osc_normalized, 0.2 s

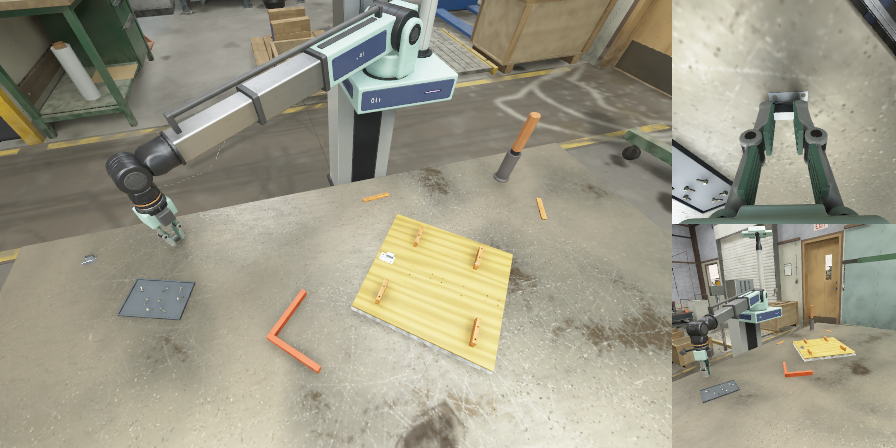R 436 -735 17, -1 0 -100, -65 76 1, 17. Base. Camera 1029 -439 670, -61 16 -77, 26 96 -1

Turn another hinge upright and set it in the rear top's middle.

[0.000, 0.000, 0.032, 0.000, 0.000, 0.000, 0.84, 0.000, 0.000, 0.000]
